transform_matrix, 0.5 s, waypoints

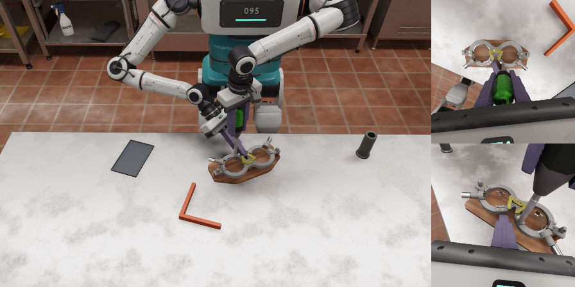R 428 -23 25, 48 60 -64, 78 -63 0, 0. L 448 -52 167, 0 0 -100, 56 -83 0, 33. Base. Camera 1245 -138 984, -67 2 -74, 2 100 0
right matrix: 0.408 0.775 0.482 0.428 0.497 -0.632 0.595 -0.023 0.766 -0.004 -0.643 0.025; gripper: 0.000
left matrix: 0.831 0.556 -0.001 0.448 0.556 -0.831 0.002 -0.052 0.000 -0.003 -1.000 0.167; gripper: 0.033
base: 0.000 0.000 0.000

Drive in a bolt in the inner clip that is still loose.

right matrix: 0.431 0.772 0.468 0.426 0.513 -0.636 0.577 -0.027 0.743 -0.009 -0.670 0.011
left matrix: 0.831 0.556 -0.003 0.450 0.556 -0.831 0.002 -0.051 -0.001 -0.003 -1.000 0.167; gripper: 0.010
